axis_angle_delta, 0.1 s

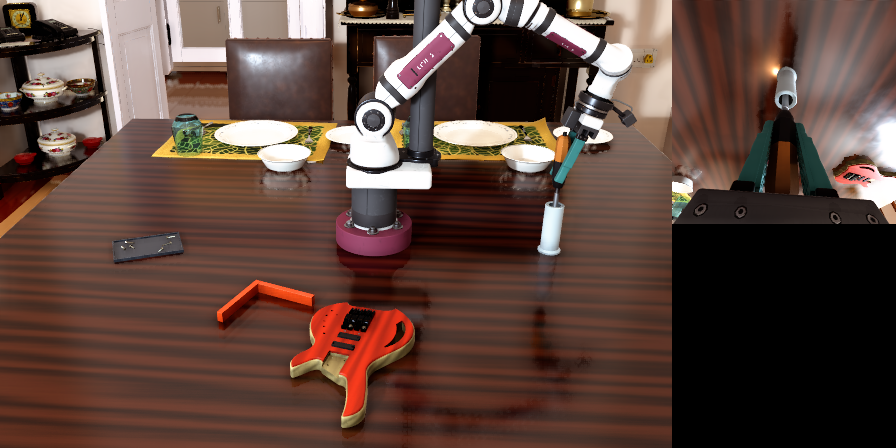R 39 381 939, 1 -33 -94, 100 2 0, 28. Camera 1430 4 1467, -90 -6 -42, -6 100 -1

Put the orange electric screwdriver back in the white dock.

position: 0.0 0.0 -1.8; rotation: 0.99 -0.09 0.08 0.2; gripper: 1.7
